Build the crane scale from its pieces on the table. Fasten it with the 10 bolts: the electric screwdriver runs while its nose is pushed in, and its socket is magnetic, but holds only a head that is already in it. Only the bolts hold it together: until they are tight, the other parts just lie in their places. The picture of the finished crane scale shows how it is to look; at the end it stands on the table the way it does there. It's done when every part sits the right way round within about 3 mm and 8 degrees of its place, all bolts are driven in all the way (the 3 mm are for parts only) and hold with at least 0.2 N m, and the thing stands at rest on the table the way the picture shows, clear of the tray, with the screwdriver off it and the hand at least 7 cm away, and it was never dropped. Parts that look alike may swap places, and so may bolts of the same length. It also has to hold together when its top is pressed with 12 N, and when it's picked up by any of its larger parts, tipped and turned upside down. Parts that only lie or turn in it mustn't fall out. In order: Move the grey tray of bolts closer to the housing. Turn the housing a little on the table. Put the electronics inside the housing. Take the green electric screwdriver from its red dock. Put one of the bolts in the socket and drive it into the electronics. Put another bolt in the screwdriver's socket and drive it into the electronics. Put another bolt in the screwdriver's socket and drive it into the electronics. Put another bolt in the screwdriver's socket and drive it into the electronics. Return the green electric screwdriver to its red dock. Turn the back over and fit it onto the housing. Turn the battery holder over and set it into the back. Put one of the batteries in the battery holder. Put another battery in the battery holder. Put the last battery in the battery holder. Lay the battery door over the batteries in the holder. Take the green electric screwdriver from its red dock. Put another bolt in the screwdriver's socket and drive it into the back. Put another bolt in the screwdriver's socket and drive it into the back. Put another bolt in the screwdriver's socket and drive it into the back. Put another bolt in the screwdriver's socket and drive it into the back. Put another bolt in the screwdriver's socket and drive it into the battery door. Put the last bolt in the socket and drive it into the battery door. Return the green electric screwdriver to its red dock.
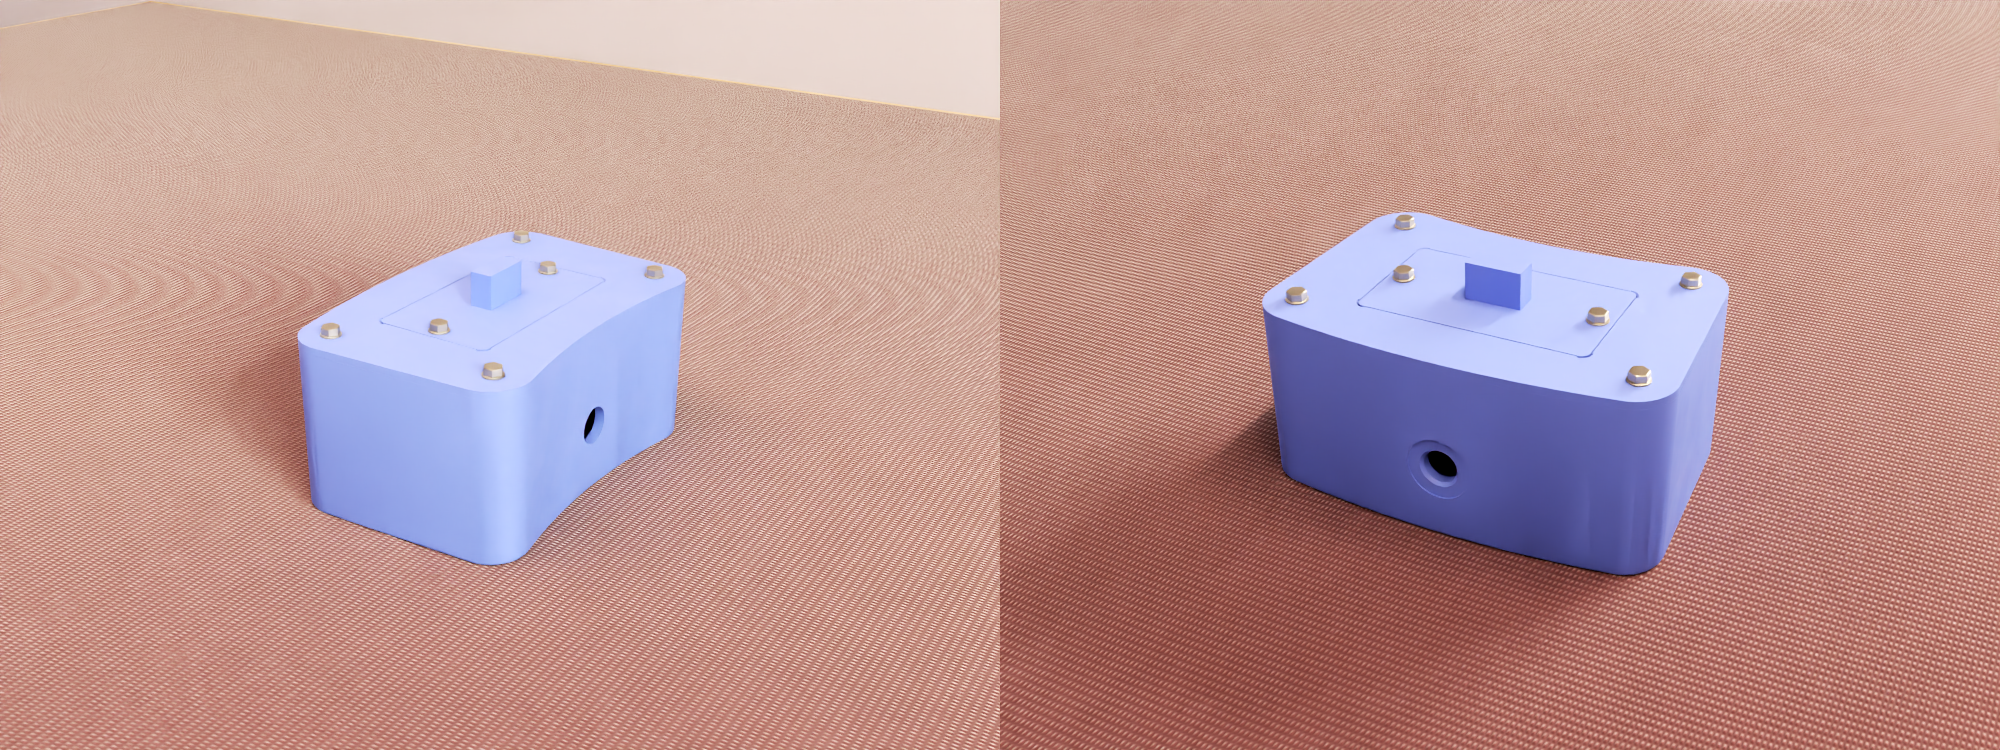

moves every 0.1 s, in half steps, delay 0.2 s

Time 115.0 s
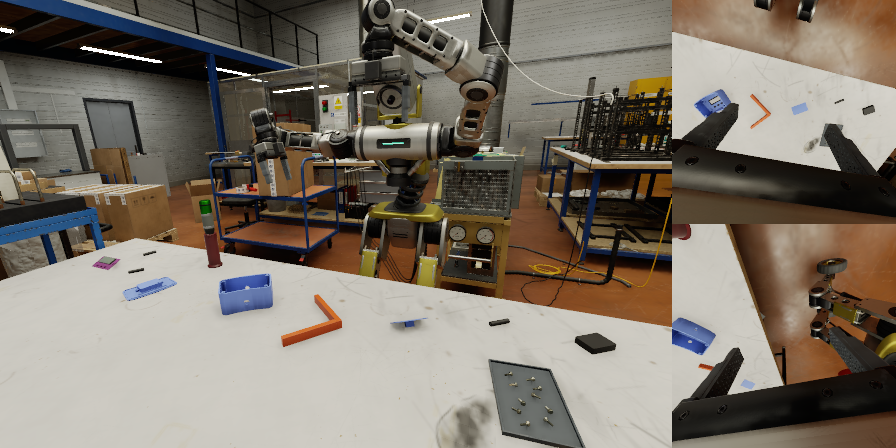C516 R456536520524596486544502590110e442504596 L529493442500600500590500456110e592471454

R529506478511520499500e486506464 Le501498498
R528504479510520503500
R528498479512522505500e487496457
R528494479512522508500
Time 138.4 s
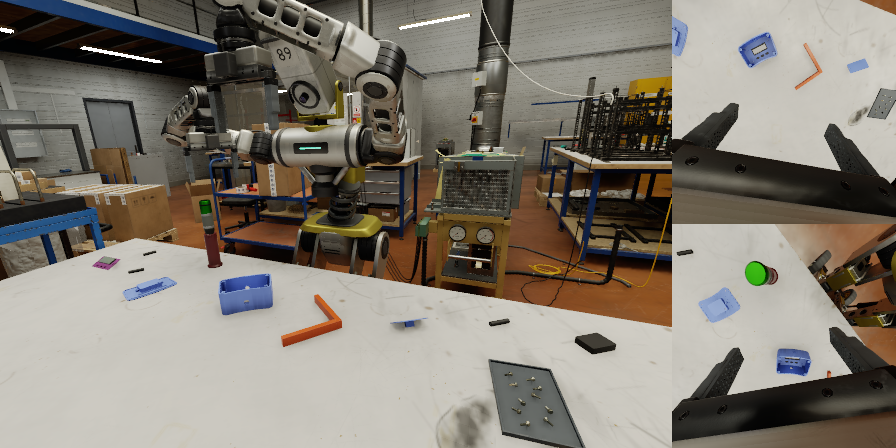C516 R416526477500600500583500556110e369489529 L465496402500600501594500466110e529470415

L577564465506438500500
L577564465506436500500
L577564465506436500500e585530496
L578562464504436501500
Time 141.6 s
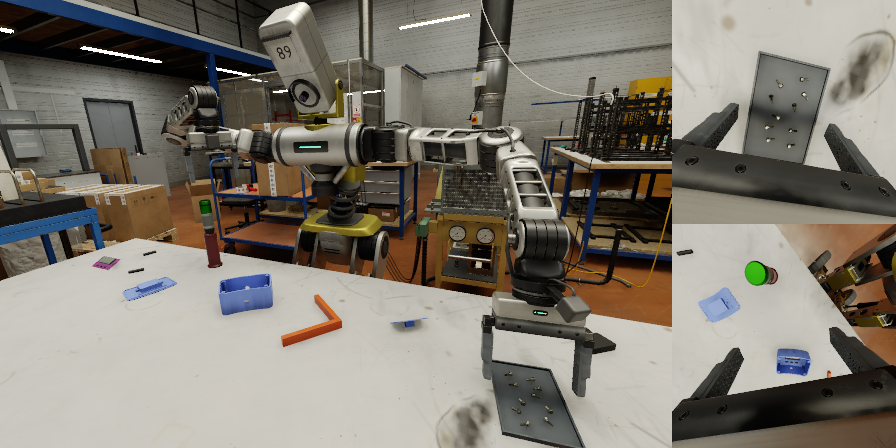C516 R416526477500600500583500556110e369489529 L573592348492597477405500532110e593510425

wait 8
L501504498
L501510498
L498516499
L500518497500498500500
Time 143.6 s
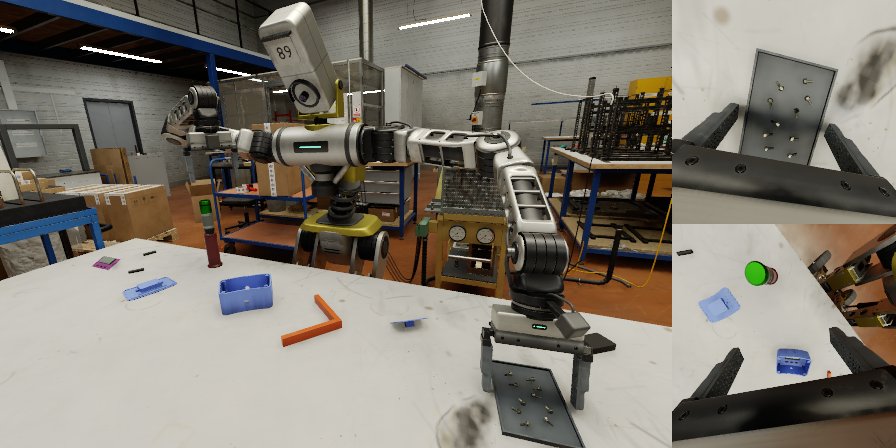C516 R416526477500600500583500556110e369489529 L573597347492597477405500531096e591512423

L500500500500500500490
L500500500500500500490
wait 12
L500496500
L502490501
L502478501
L500462500
L492456501499506502500
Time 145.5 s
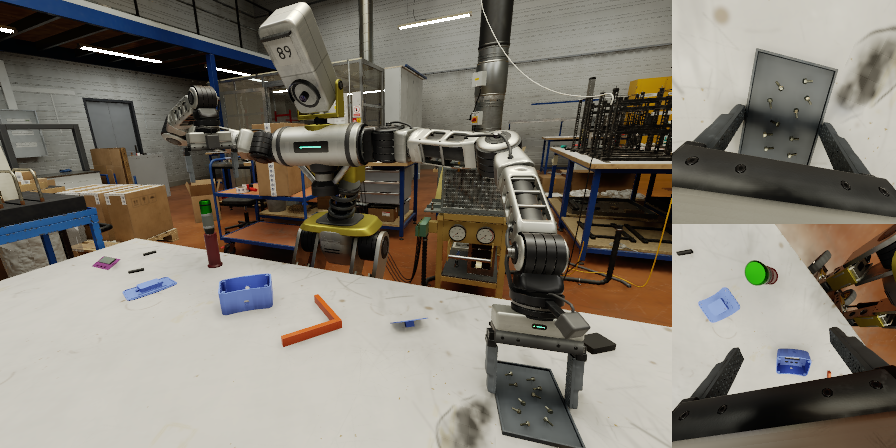C516 R416526477500600500583500556110e369489529 L574597347493597478405500531096e591512423

L484456510500514500500
L473468519500524500500
L462478526499534502500
L454490532499540502500
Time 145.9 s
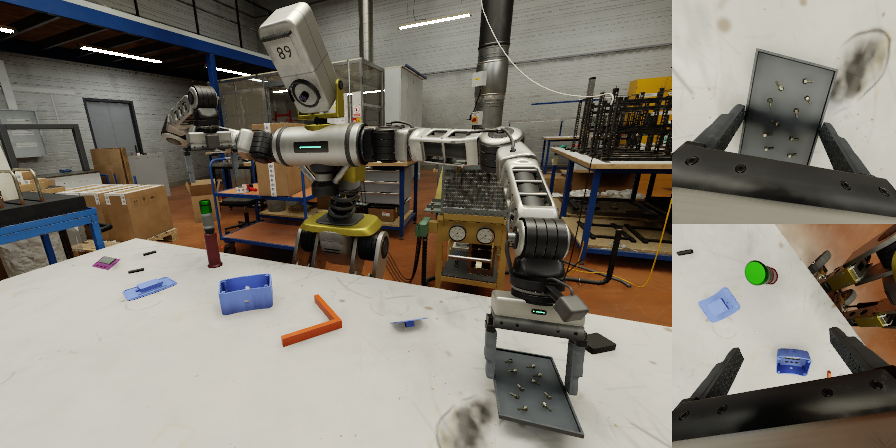C516 R416526477500600500583500556110e369489529 L571590349491597479407500537096e594510426

L453494534499544502500
L452498535500544500500
L453500536500544500500
L453498536499544502500
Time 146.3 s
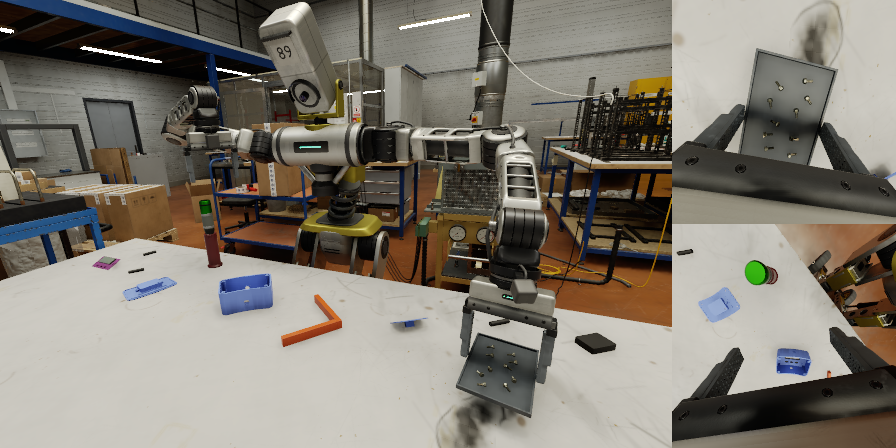C516 R416526477500600500583500556110e369489529 L562589355484597482423499564096e596509428

L453496536499544502500
L455496535500542500500
L459500533500540500500
L468504528500534500500
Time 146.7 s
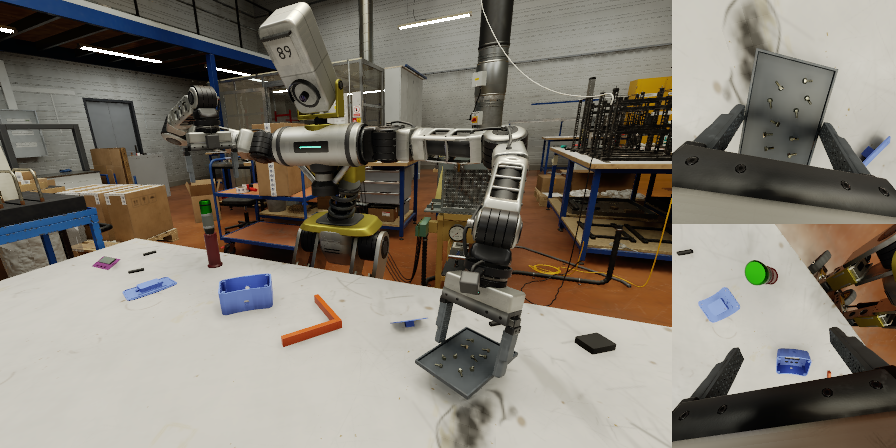C516 R416526477500600500583500556110e369489529 L552590363479597488448500585096e596510428

L479508519499522502500
L488512511499510502500
L496514505500504500500
L499512502e492498491
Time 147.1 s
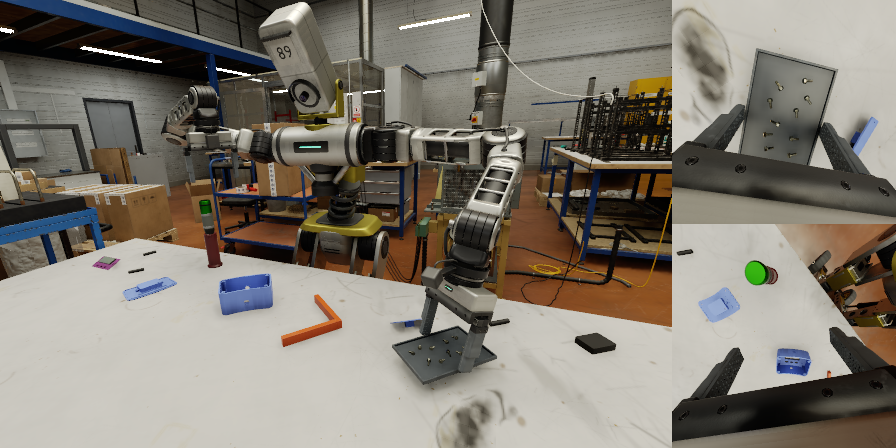C516 R416526477500600500583500556110e369489529 L546592368477597492467500594096e595511427

L498506499
L500500500
L502498501
hold
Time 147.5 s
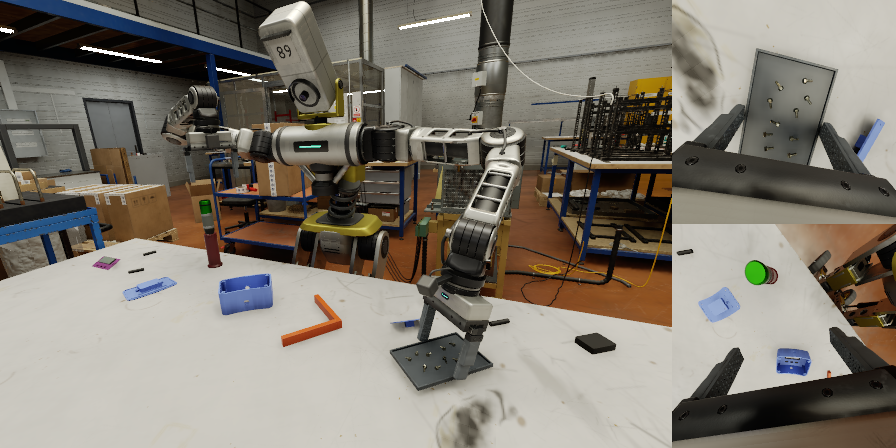C516 R416526477500600500583500556110e369489529 L545595368477597493468500595096e594510426

hold
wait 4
L499498502
L499502502
L500504500
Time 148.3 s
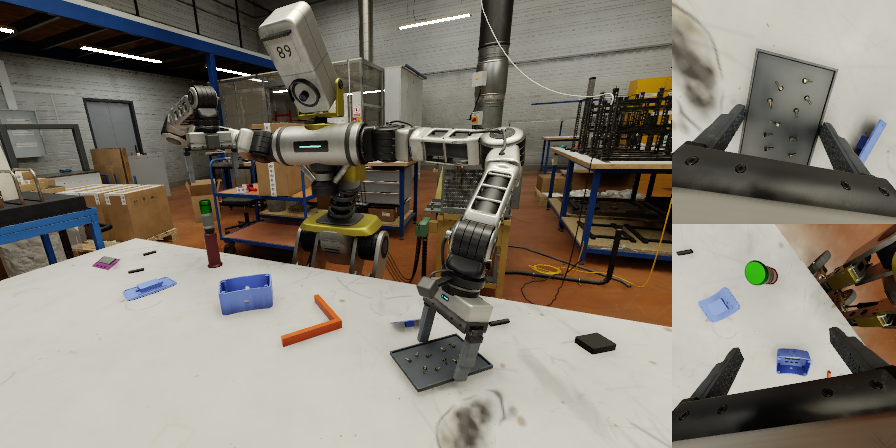C516 R416526477500600500583500556110e369489529 L545596368477597493468500595096e594511426

L500500500499498502500
hold
L499496502
hold
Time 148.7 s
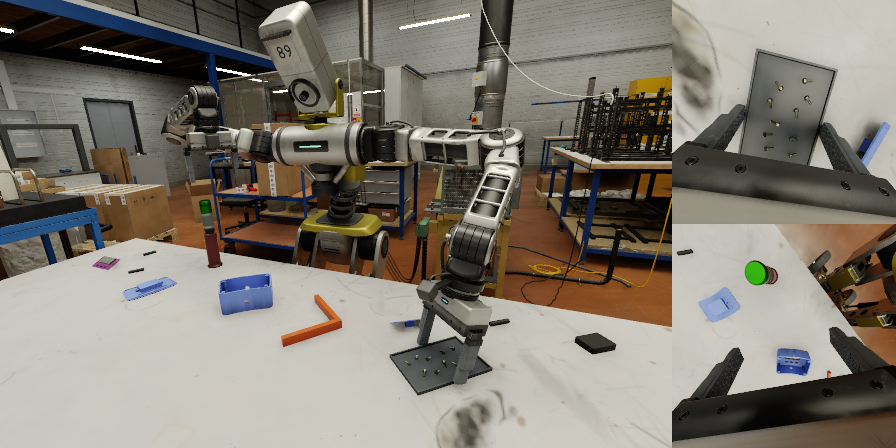C516 R416526477500600500583500556110e369489529 L545597368477597492468500595096e594511426

hold
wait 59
R503504497500496500494 L500502500500500500514
R509514487500490500500 L500502500500500500509
R516530472500480500500
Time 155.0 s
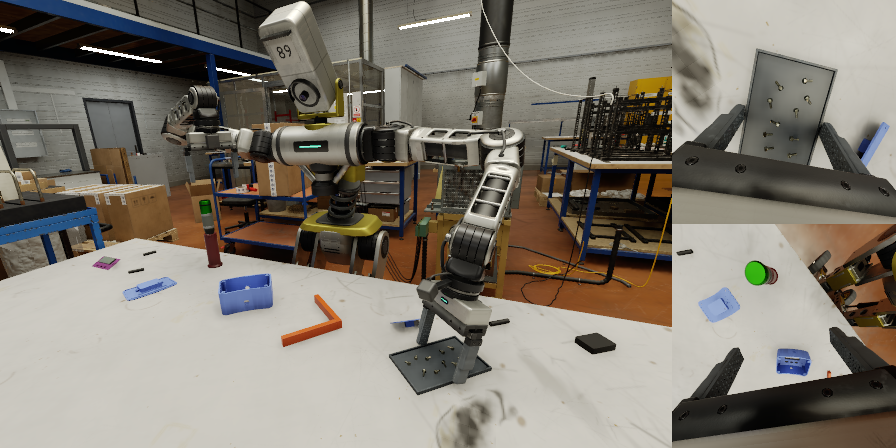C516 R416526477500600500583500556110e369489529 L545597368477597492468500595096e594511426

R528548455500466500500
R534560442500458500500 L502498501
R537564432500452500500 L502490501
R538566430498450499500 L504480501
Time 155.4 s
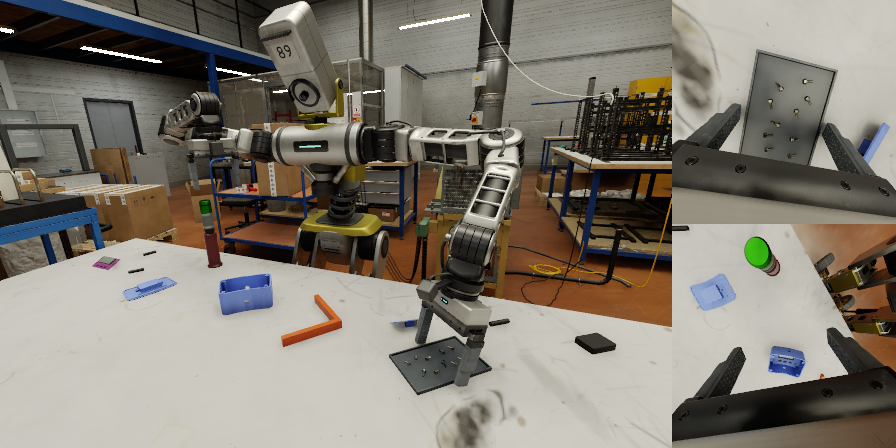C516 R420534470500600501571500571104e370490518 L545597368477597492468500595105e594511426

R540568432498450499500e520518417 L509466502
R540570432498450499500 L509462505
R540568432497450500500 L507470504
R540568432498452499500 L504482501
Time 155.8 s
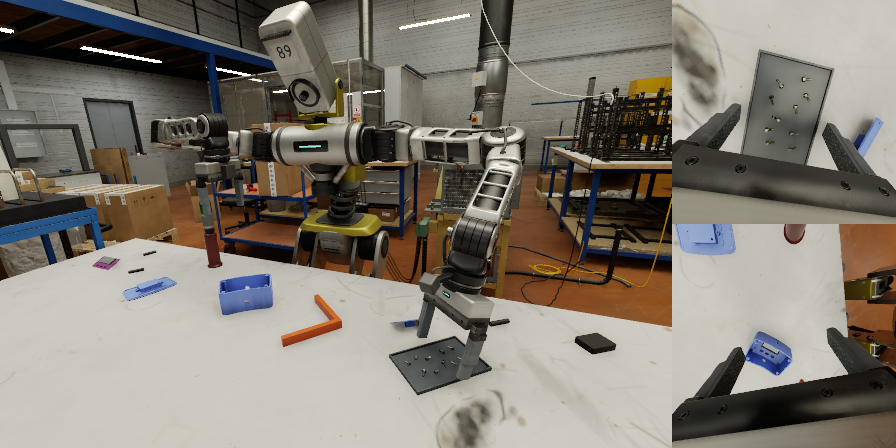C516 R428548455500600501541499591104e374494499 L546592368476597492468500595105e596509428

R540566432498452499500
R538566430498450499500 L500498500
R537568432497452500500
R532566441499458502500
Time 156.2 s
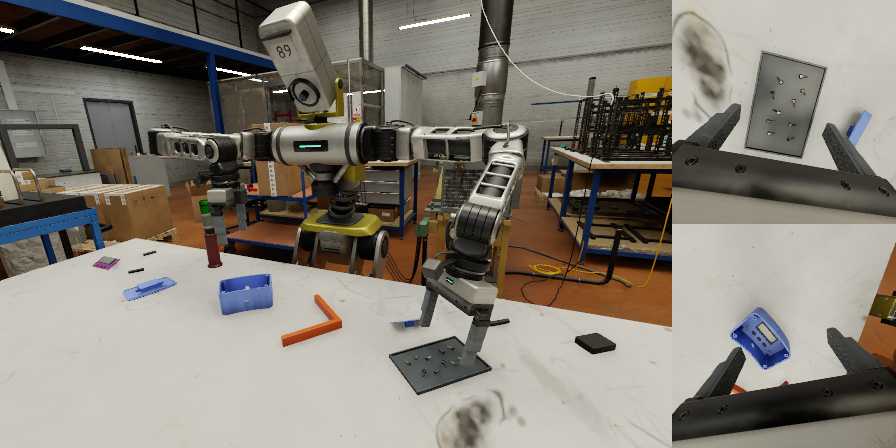C516 R437563441500600501505499600104e382502484 L547589369477597492468500595105e597509429

R525560455500470500500
R513550472498482499500
R503536487497492500500
R500520494
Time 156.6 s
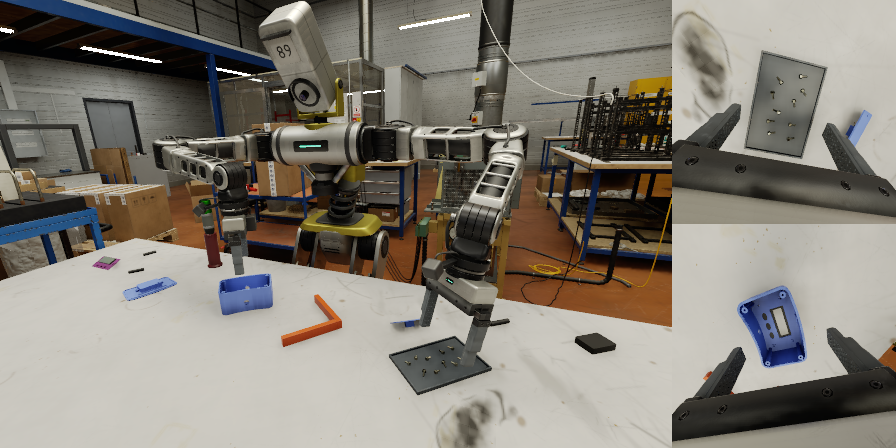C516 R443576430500600501478499598104e389509475 L547589369477597492468500595105e597509429

R500508497
R500502500
hold
hold
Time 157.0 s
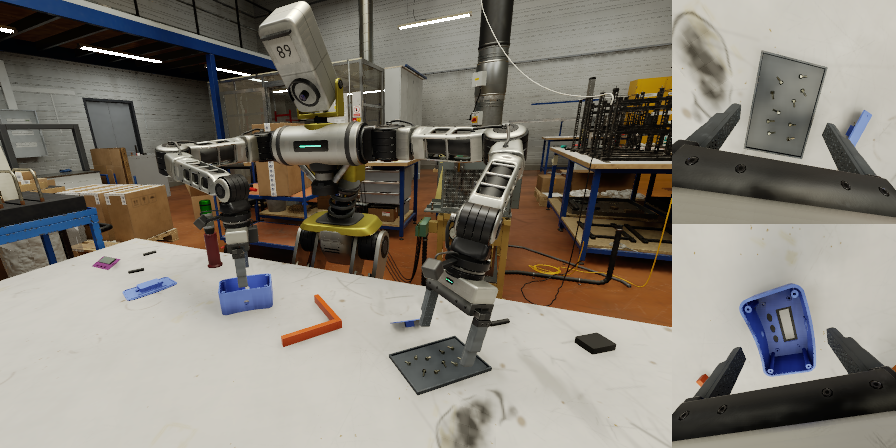C516 R443580429500600500476500597104e390510475 L547589369477597492468500595105e597509429

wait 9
R500502500
R500510500
R500518500
R500526500501498498500
R500532500
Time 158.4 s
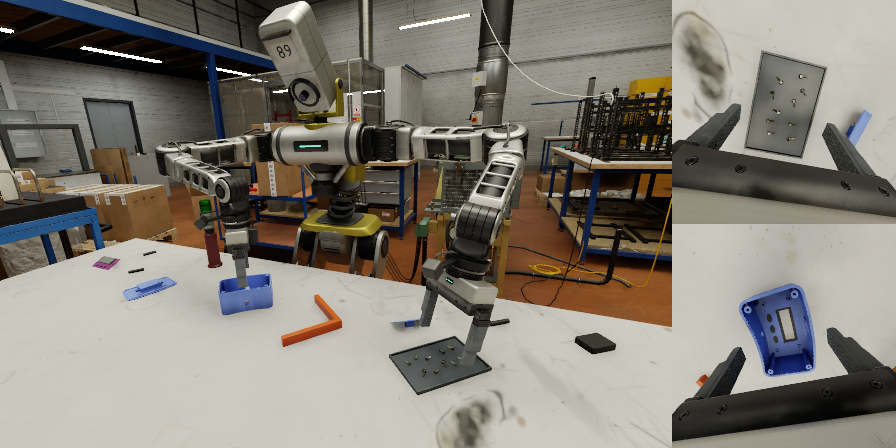C516 R443581429500600500477500597104e390511475 L547589369477597492468500595105e597509429

R500530500
R502524501
R503514500e504500495
R501508498
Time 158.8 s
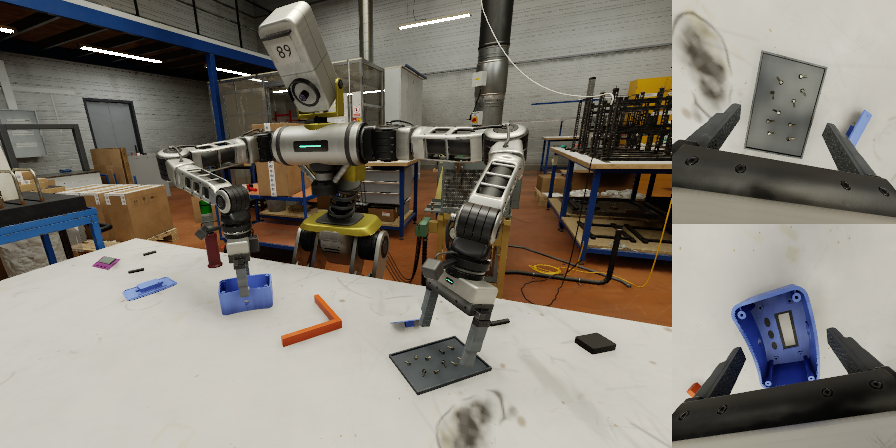C516 R443588429500600500476500597104e390515474 L547589369477597492468500595105e597509429

hold
hold
R499500502500500500460
R500500500500500500460
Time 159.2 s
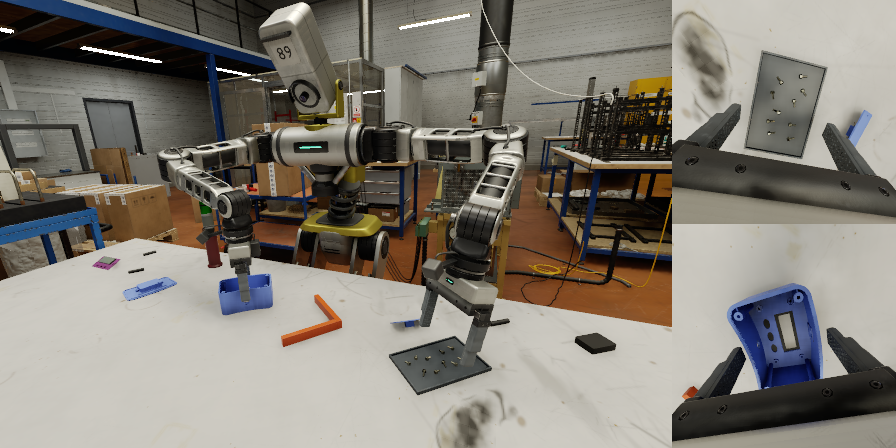C516 R443589429500600500476500597104e391514474 L547588369477597492468500595105e597509429

R500500500500500500460
R500500500500500500490
R500500500500500500490
R500500500500500500490
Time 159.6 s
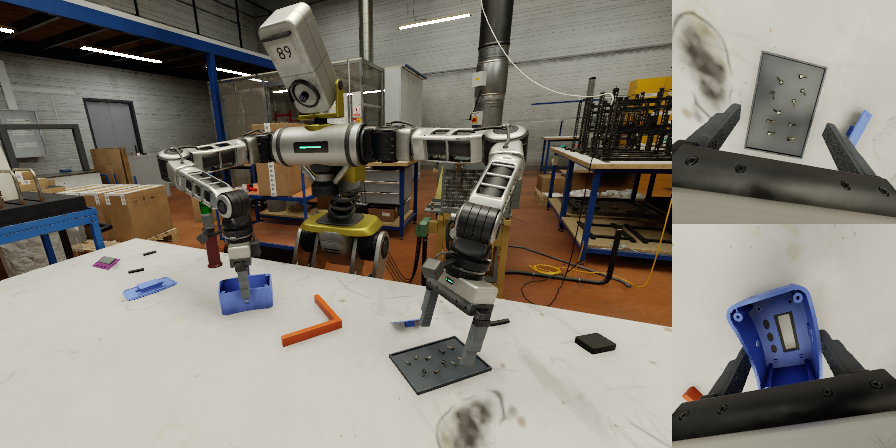C516 R443589429500600500476500597081e391514474 L547589369477597492468500595105e597509429

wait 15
R500498500
R500490500
R501478498500502500500
R504464501500506500500
R509458505500512500500
R517466511500528500500
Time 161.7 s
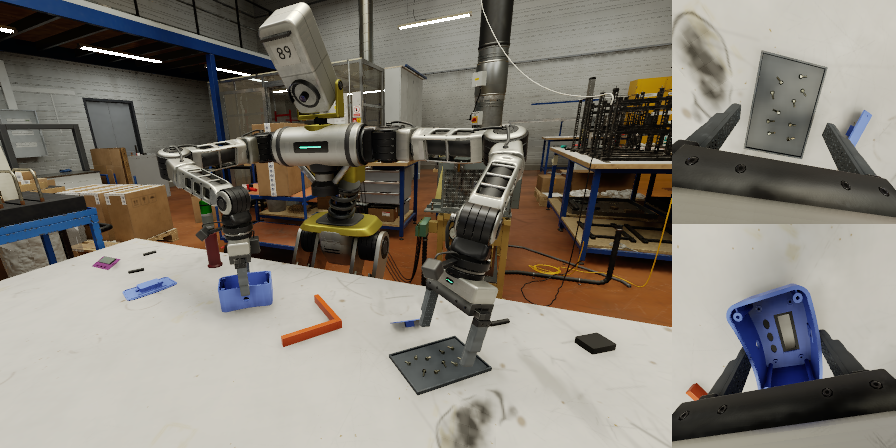C516 R444585429500600500478500597081e390512474 L547589369477597492468500595105e597509429

R524482518500544500500
R530494520500556500500
R533502523500562500500
R535506524500564500500
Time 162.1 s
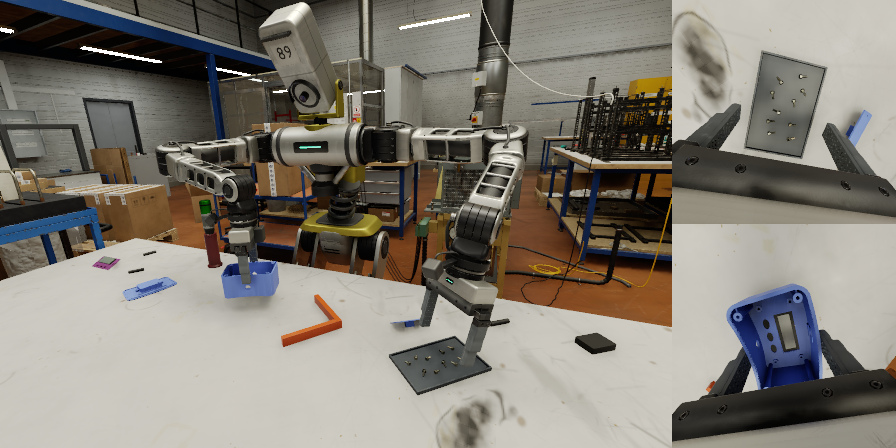C516 R448580432500600500507500600081e391510473 L547589369477597492468500595105e597509429

R536506523500562500500
R532510522500556500500
R524516518500546500500
R517520511498530499500
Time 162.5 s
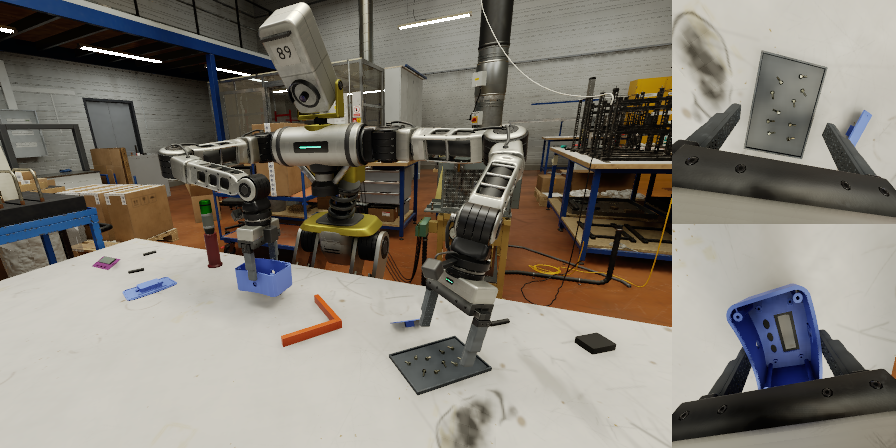C516 R456582437500600500550500587081e393513471 L547589369477597492468500595105e597509429

R509524505500514497500
R503522503500506500500
R500514500
R500506500500500500500
